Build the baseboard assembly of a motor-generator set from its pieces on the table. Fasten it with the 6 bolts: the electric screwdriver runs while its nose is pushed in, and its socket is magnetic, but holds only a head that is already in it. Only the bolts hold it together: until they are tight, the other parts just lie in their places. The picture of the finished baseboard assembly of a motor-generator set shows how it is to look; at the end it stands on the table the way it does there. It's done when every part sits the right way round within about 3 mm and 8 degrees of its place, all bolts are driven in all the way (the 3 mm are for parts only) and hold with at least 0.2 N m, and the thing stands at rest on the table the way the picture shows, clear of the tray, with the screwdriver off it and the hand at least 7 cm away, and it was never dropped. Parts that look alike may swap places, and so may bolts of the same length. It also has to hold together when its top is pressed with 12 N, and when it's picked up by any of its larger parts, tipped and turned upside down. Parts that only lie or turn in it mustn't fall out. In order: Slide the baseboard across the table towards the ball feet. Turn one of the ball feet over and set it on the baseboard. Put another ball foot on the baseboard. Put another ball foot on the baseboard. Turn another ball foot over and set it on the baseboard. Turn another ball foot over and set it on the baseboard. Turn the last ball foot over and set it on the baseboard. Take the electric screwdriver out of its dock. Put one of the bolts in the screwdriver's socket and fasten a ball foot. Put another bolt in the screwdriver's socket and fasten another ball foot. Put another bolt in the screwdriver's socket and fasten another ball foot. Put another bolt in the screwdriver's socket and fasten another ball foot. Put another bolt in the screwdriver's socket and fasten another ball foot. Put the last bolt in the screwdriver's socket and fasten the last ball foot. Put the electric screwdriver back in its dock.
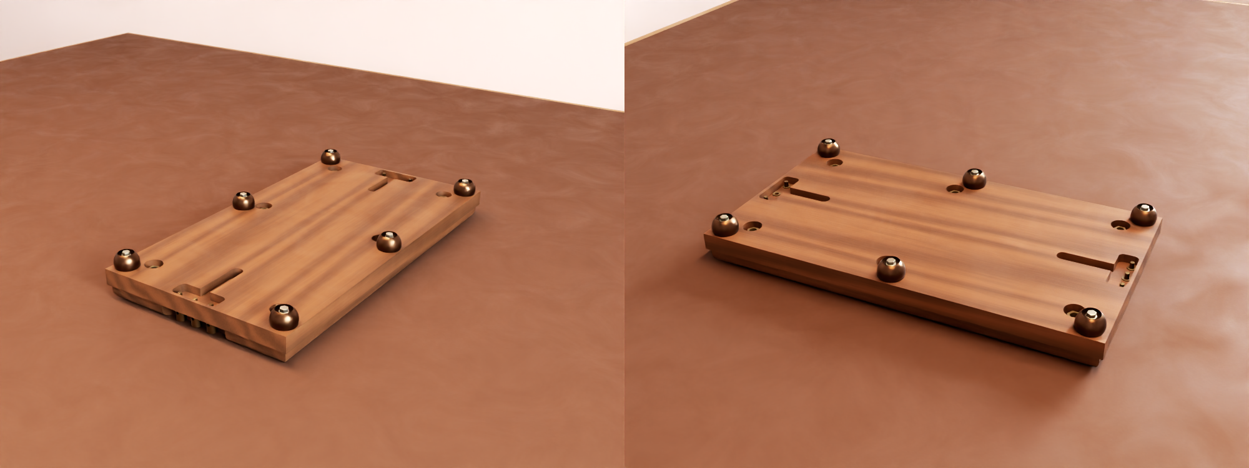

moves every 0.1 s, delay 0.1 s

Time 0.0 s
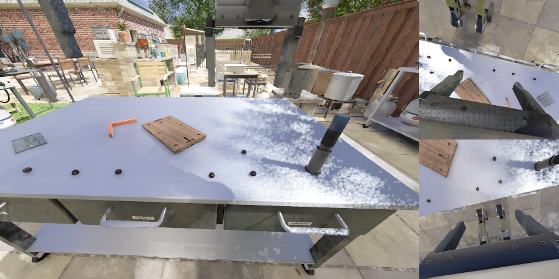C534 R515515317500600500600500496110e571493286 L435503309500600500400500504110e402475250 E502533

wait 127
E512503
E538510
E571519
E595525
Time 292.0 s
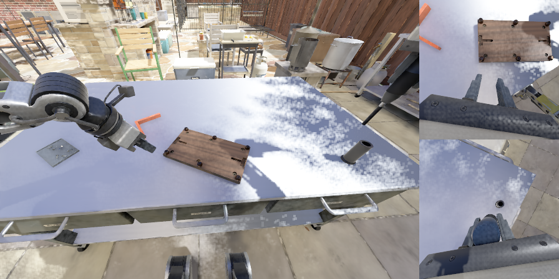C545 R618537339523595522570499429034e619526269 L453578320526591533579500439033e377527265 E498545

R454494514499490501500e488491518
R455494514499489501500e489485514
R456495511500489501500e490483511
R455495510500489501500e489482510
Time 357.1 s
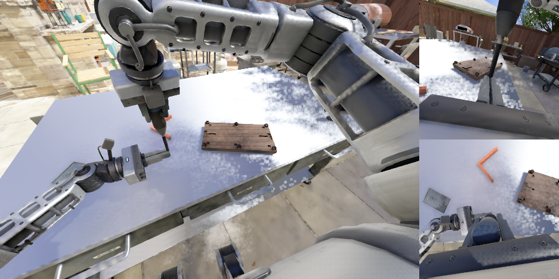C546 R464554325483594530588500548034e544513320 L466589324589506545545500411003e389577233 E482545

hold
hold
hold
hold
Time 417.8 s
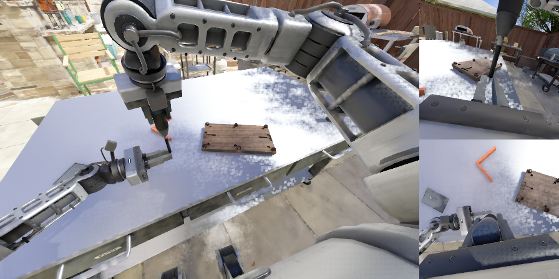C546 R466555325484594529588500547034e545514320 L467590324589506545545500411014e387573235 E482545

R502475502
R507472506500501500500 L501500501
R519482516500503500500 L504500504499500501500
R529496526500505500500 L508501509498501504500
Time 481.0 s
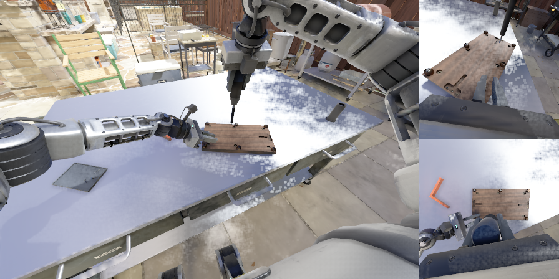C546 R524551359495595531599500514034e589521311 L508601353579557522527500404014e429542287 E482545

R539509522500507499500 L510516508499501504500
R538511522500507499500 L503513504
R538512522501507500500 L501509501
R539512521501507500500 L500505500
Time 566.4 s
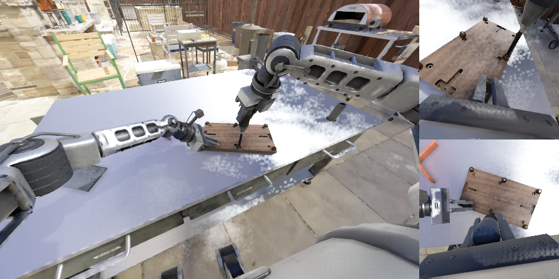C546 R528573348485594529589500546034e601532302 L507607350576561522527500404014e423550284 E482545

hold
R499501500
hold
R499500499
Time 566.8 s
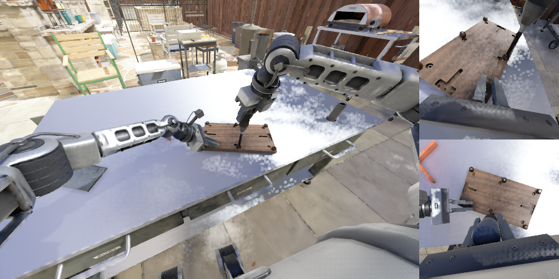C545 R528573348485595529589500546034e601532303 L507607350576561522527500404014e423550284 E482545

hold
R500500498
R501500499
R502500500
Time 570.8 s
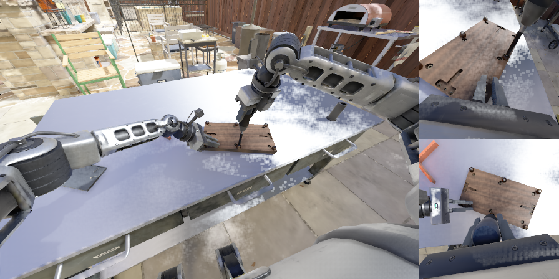C545 R528572348485595529589500546034e600537303 L507606350576561522527500404014e423550284 E482545

hold
R500504500
hold
hold
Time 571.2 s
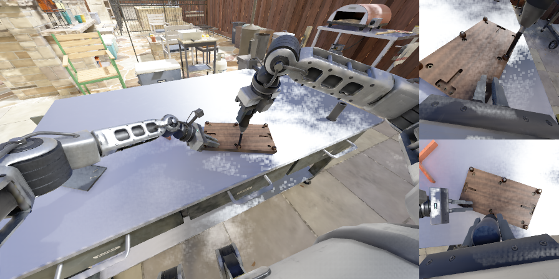C545 R528573348485594529589500546034e600537303 L507606350576561522527500404014e423550284 E482545

R501504499
hold
R500504500
R500504500
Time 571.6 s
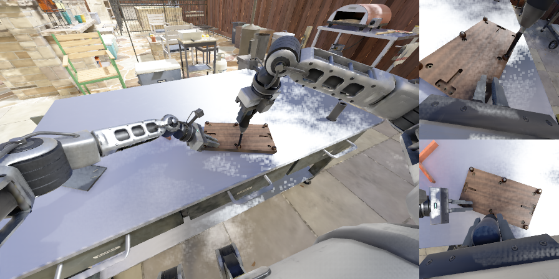C545 R528573348485594530589500546034e601537302 L507606350576561522527500404014e423550284 E482545

R500505500
hold
hold
hold
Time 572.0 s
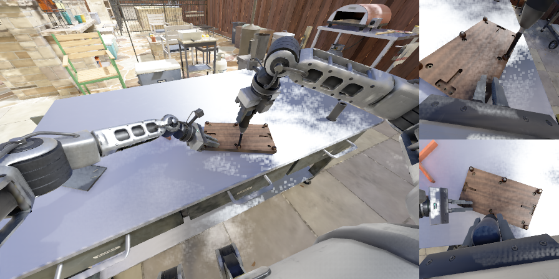C545 R528573348485594529589500546034e601537303 L507606350576561522527500404014e423550284 E482545

hold
hold
R500505500
hold
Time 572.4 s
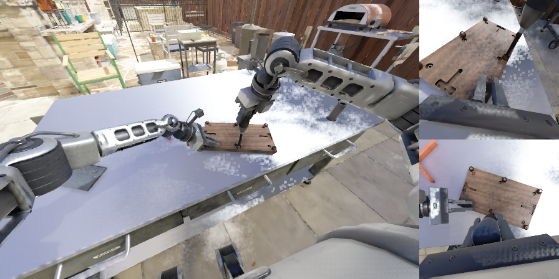C545 R528573348485594529589500546034e601537303 L507606350576561522527500404014e423550284 E482545

hold
hold
hold
hold
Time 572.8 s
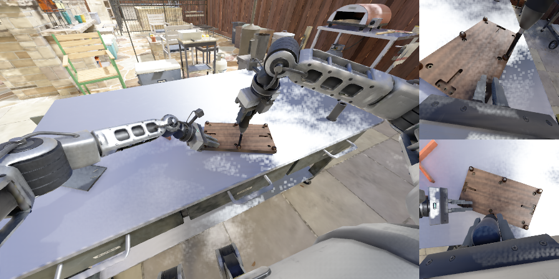C545 R528574348485594529589500546034e601537303 L507606350576561522527500404014e423550284 E482545

hold
R501505500
hold
hold
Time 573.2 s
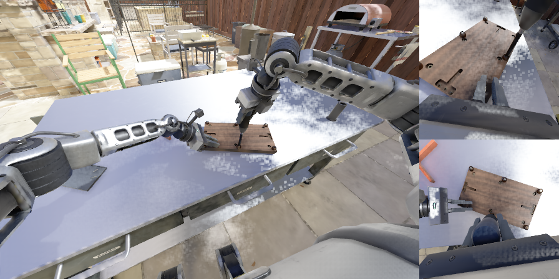C545 R528574348485594529589500546034e601537302 L507606350576561522527500404014e423550284 E482545

R500504500
hold
R500505500
hold
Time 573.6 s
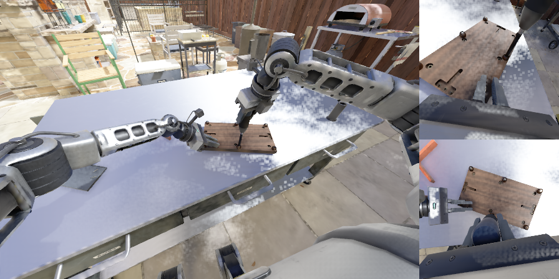C545 R528574348485594529589500546034e601538302 L507606350576561522527500404014e423550284 E482545

hold
hold
hold
hold
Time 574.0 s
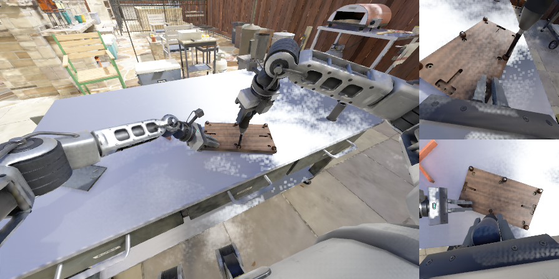C545 R528574348485594529589500546034e601538302 L507606350576561522527500404014e423550284 E482545

hold
R500505500
hold
hold
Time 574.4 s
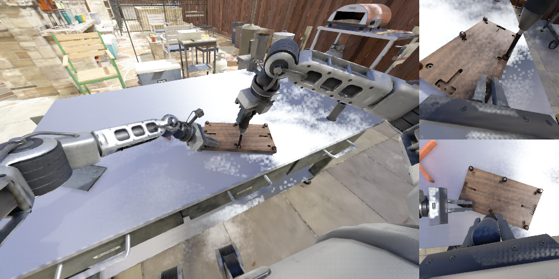C545 R528574348485594529589500546034e601538303 L507606350576561522527500404014e423550284 E482545

hold
hold
hold
R501505500
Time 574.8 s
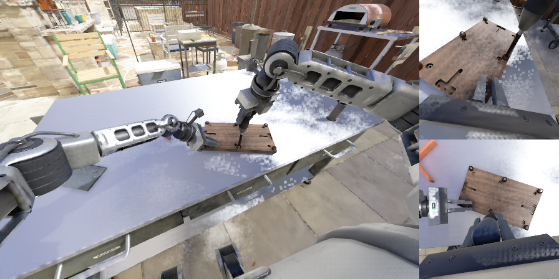C545 R528574348485594529589500546034e601538302 L507606350576561522527500404014e423550284 E482545

hold
hold
hold
hold
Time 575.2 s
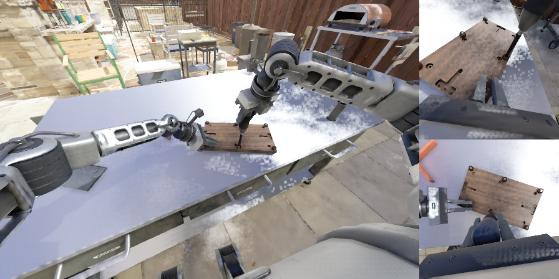C545 R528575348485594529589500546034e601538302 L507606350576561522527500404014e423550284 E482545

R500505500
hold
hold
hold
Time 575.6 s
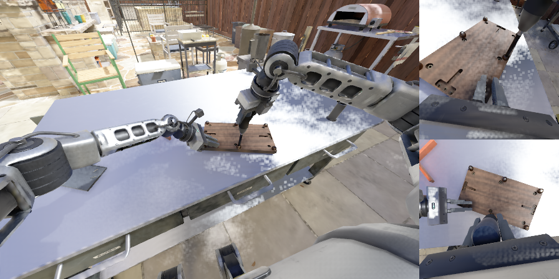C545 R528575348485594529588500547034e601538302 L507606350576561522527500404014e423550284 E482545

hold
hold
hold
Re494524500
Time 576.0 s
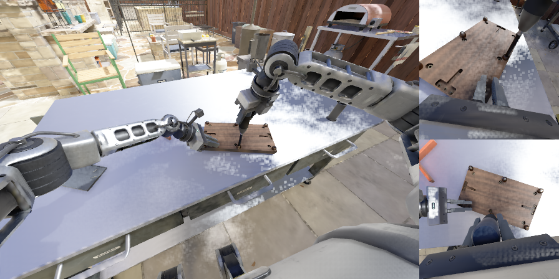C545 R528575348485594529589500546034e601538302 L507606350576561522527500404014e423550284 E482545

hold
hold
hold
hold
hold
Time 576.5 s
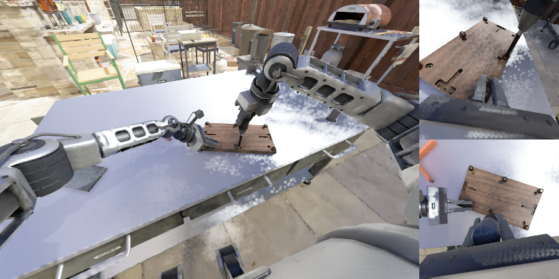C545 R528576348485594529589500546034e599544302 L507607350576561522527500404014e423551284 E482545

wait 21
L500501501
R500503500 L500503501
R500502500 L500504500
R500500500
R500498500
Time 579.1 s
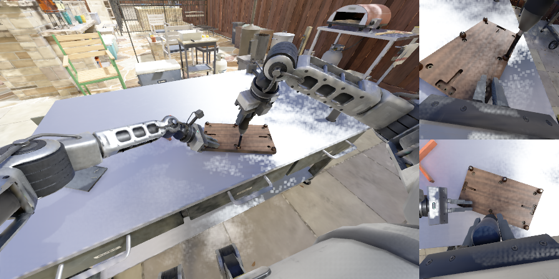C545 R528575348485594530589500546034e599544303 L507607350576561522527500404014e424551284 E482545

R500495500
R500491500
R500487500
R500488500
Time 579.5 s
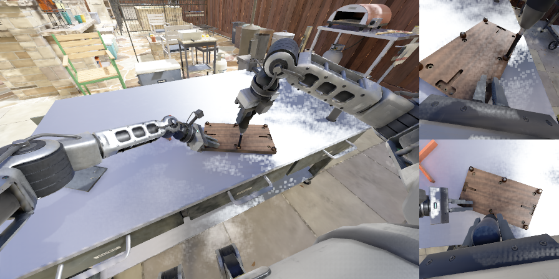C546 R528573348485595529589500546034e599544303 L507607350576561522527500404014e423551284 E482545

R500486501 L499498499
R500482501 L498490499
R500483500 L490483497500500503500
R501488499 L479482493499500505500
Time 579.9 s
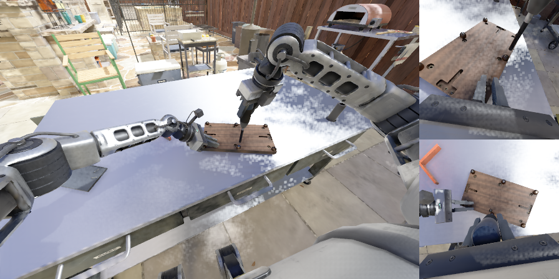C546 R528567348485595529589500546034e598542304 L507605350576561522527500404014e422549284 E482545

R500493499 L466487489497500507500
R500497499 L458492486497500509500
L456494485497500510500
L456495486496500510500
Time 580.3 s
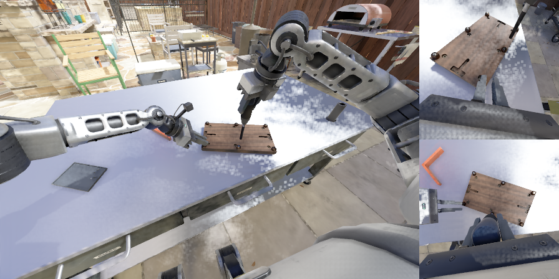C546 R528564347485595529589500546034e597541305 L490599345568571520528501404014e408536280 E482545

L454497487496500510500
L452497487497500510500
L452497486497500510500
L453498485497500511500
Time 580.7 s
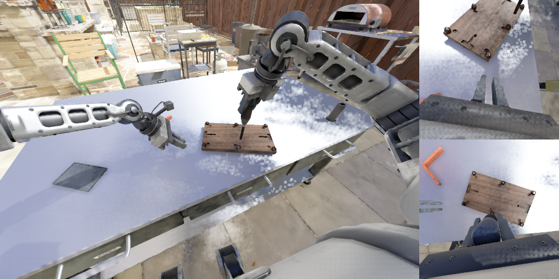C546 R528564347485595529589500546034e597541305 L470597339556581517528500404014e398527273 E482545

L453499485496500511500
L452500487496500510500
L453501487497500510500
L454502485497500510503
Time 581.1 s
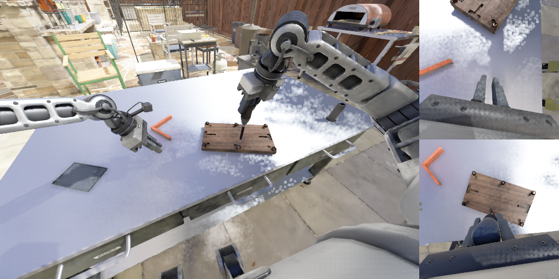C546 R528564347485595529589500546034e597541305 L451597334544589513529500404014e392523268 E482545

L455501483497500510500e488488484
L453502482496500511497
L451502484496500511500
L450503486497500510500
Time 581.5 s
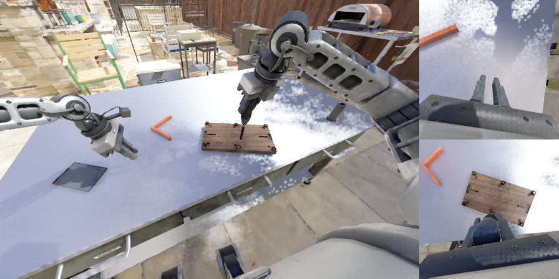C546 R528564347485595529589500546034e597541305 L431597326530595509529500404013e386518260 E482545

L452504487497499510500
L454504486497499510500e491503486
L454504486497500511500
L454505486497500510503
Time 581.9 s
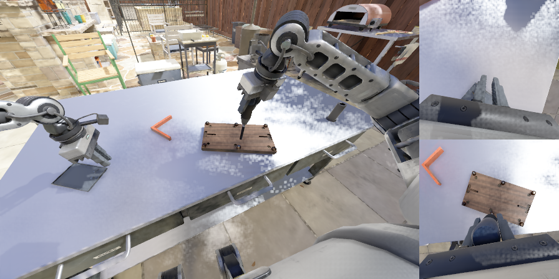C546 R528563347485595529589500546034e597540305 L407598319513599504530500404014e381518252 E482545

L461509489498500508500e492509490
L469516492498500507497
R500500500 L482517495
L494513497499500502500
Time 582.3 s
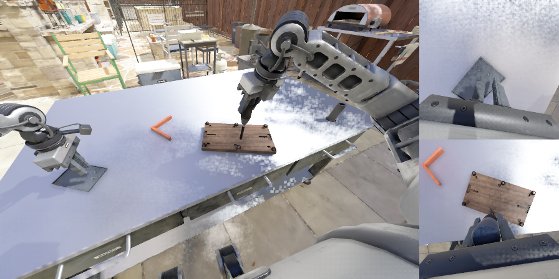C545 R528564348485595529589500546034e597541305 L392603316502600501530500404017e378522249 E482545

L499507499
hold
hold
hold
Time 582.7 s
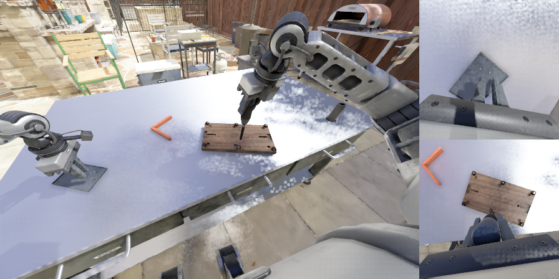C546 R528564348485595529589500546034e597541305 L390607315500600500530500404014e379523250 E482545

hold
hold
L500500500500500500503
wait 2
L500500500500500500497
hold
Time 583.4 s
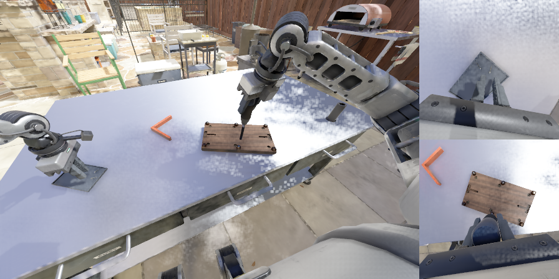C546 R528564348485595529589500546034e597541305 L390607315500600500530500404014e379523250 E482545

hold
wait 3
L500500500500500500503
hold
L500500500500500500497
